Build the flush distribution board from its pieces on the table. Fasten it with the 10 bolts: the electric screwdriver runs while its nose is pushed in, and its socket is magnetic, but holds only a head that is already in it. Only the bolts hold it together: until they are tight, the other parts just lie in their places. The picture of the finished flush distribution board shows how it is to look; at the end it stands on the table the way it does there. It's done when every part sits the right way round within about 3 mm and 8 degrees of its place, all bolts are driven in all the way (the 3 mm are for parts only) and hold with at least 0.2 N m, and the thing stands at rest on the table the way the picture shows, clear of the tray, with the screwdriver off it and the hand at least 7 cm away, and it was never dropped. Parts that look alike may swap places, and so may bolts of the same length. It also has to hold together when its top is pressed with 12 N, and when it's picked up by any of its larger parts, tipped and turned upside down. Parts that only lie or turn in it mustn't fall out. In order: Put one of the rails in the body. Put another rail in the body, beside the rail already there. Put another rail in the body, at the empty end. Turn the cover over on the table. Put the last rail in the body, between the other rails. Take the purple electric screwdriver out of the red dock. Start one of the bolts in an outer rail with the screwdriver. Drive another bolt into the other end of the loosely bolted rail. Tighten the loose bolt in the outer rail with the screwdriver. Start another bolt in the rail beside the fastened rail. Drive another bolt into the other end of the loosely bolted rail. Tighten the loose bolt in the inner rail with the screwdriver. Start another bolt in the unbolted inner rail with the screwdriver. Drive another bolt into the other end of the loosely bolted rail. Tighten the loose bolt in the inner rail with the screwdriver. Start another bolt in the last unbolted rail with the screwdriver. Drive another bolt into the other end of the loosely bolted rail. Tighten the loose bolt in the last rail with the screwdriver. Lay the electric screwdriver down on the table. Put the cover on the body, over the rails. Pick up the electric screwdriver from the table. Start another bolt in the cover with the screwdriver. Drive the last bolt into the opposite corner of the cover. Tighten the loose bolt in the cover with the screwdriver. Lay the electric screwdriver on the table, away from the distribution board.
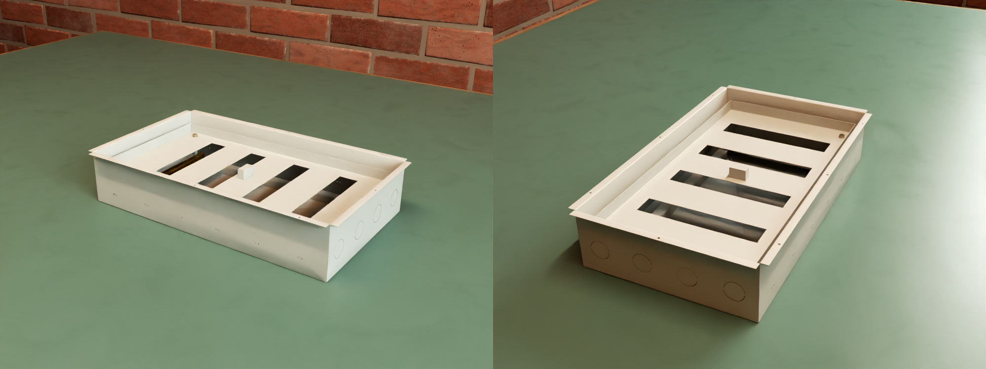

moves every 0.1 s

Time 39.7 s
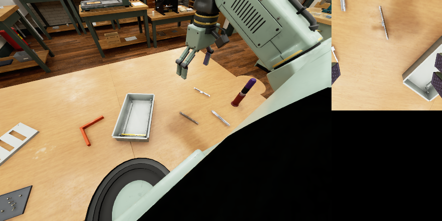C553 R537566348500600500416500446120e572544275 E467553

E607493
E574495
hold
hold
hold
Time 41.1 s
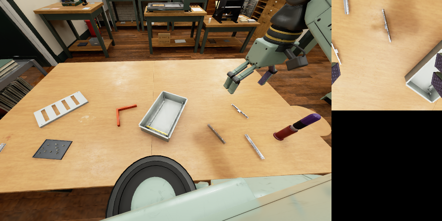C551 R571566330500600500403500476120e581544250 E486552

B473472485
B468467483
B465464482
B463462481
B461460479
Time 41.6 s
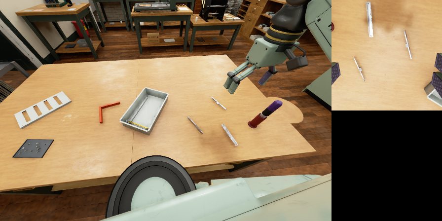C551 R571567330500600500403500476120e581544250 E486552

B460458478
B461459479
B462461480
B464464481
B469468483
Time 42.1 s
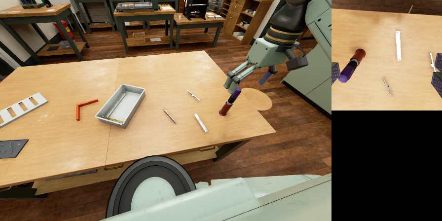C551 R571567331500600500403500476120e580544250 E486552

B474473486
B479478489
B485485492
B492491495
hold
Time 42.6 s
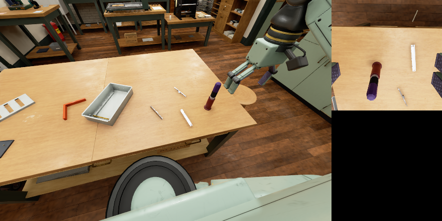C551 R571566331500600500403500476120e580544250 E486552

hold
hold
hold
hold
hold
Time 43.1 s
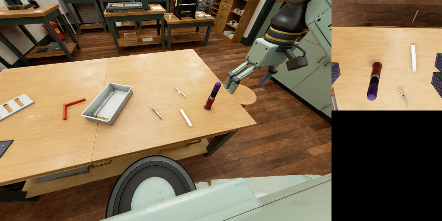C551 R571566330500600500403500476120e580544250 E486552

hold
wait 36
E510498
E535494
E568489
E595485
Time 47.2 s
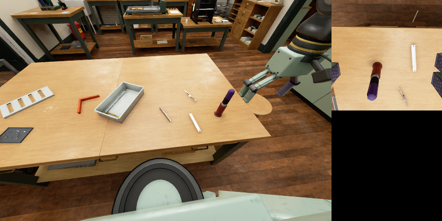C550 R585567317500600500400500493120e582545236 E495550

E603484
E590486
E559491
hold
hold
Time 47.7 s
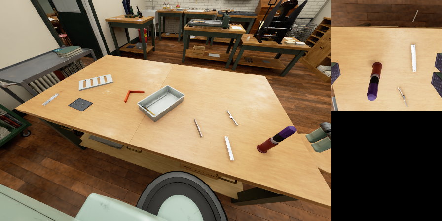C547 R609568281500600500404500529120e577546206 E517547

hold
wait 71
R500501501500500500460
R497507504500499500460e497497498
R494516507500499500460e496496497
R490526513500498500460e498498498
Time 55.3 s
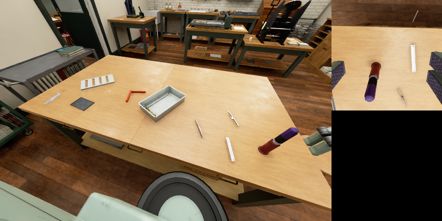C546 R609571281500600500404500529105e576545205 E517547

R487533518500497500460
R485538521500497500460
R484541523500497500463e510515505
R483541524501497500500
R482541525501497500500e511514510
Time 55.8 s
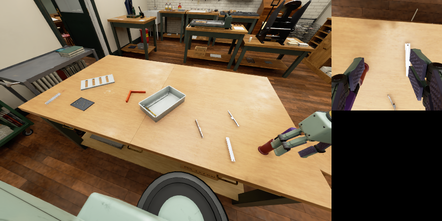C546 R601591292500600500403501524059e580550207 E517547

R482542524500497500500
R483540523500497500500
R483542522501497501500e512515514
R483541521501497501500
R484540520501496500500
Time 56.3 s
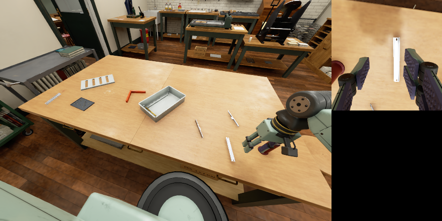C546 R592614305500600500402500518049e586559215 E517547

R485536518
R488528515500498500500e507510514
R493517510
R496508505500499500500
R499503502
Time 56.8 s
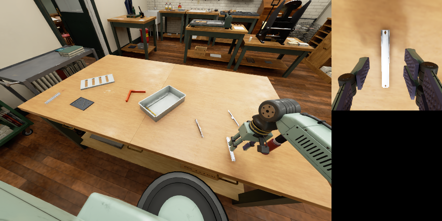C546 R586625311500600499401500515049e590563221 E517547

hold
R500500500
hold
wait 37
R500500500500500500484
R501505503
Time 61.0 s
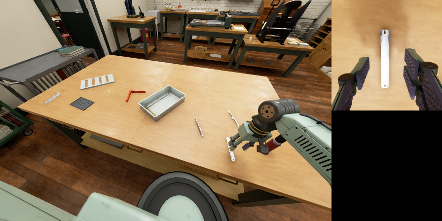C546 R586625312500600500401500515049e590563221 E517547

R501511507
R501519512
R502524514
R502526513
R501523510e504509510
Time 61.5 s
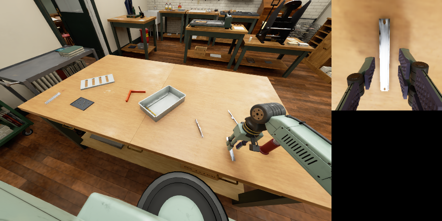C546 R587635317500600499401500515033e593568227 E517547

R500519506
R501514502
R501508500
R500503500
hold
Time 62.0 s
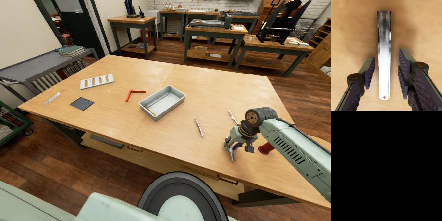C546 R588642319500600500401500515033e593571229 E517547

hold
hold
R500500499
R500502499
R500504499
R499505500
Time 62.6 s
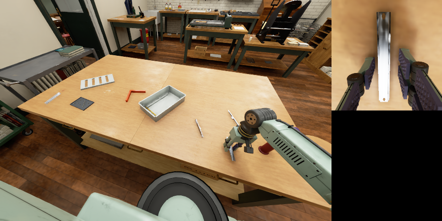C546 R587643318500600500401500515033e593572229 E517547

R500504500
R500504500
R500500500
hold
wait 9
R499499500
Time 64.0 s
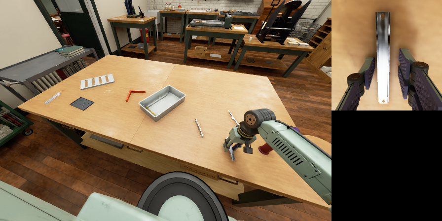C546 R587643318500600500401500515033e593572229 E517547

R498498501
R497498501
R496498501
R496497500
R496496500
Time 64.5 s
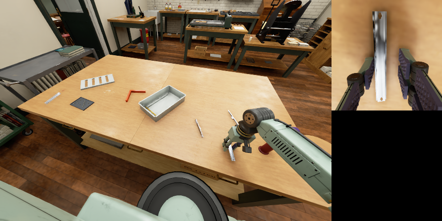C546 R586642319500600500401500515033e593572229 E517547

R496495501
R496495501
R496496501
R498496499
R500497496
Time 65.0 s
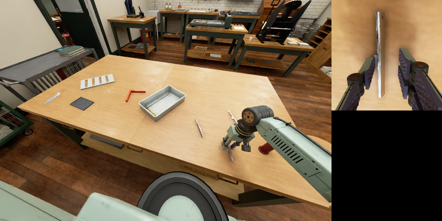C546 R584640319500600500401500515033e593571230 E517547

R501498490
R501499483
R500499480
R499500484
R499501491
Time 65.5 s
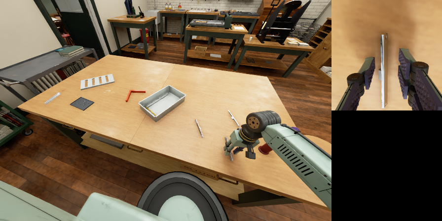C546 R584639311500600500401500515033e591571222 E517547

hold
R500501499500500500500
hold
hold
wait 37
R499502500
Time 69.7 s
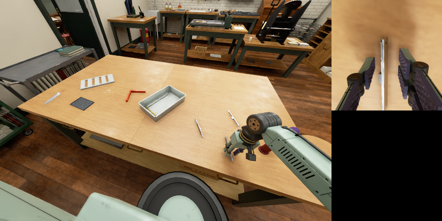C546 R584640310500600500401500515033e591571221 E517547

R498503501e500498501
R497503501
R496502501
R495500500
R494500500
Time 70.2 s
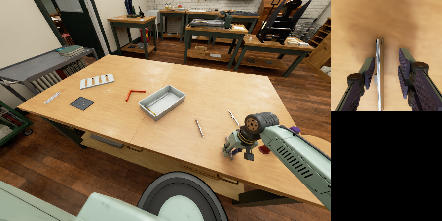C546 R582640311500600500401500515033e591570221 E517547

R494499501
R494499502
R494498501
R494498501
R495499501
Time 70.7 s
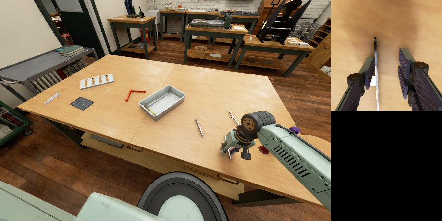C546 R579639311500600500401500515033e591569222 E517547

R495499501
R497499500
R499498500
R501497500
R503495500
